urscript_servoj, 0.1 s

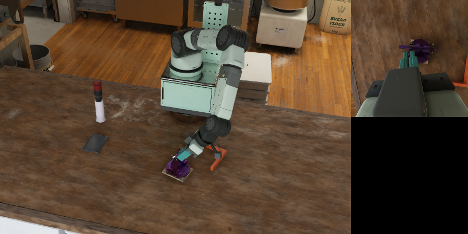R joints -45 60 -30 92 -7 50 123, 471 61 122, -3 -58 -81, -100 5 0, 6. Camera 1693 292 1228, -79 -17 -59, -23 97 3
servoj([-0.7799, 1.0445, -0.5185, 1.6121, -0.1271, 0.8706, 2.1435])
rq_move(238)

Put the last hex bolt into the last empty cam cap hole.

servoj([-0.7785, 1.0522, -0.5161, 1.6147, -0.1234, 0.8594, 2.1458])
rq_move(254)
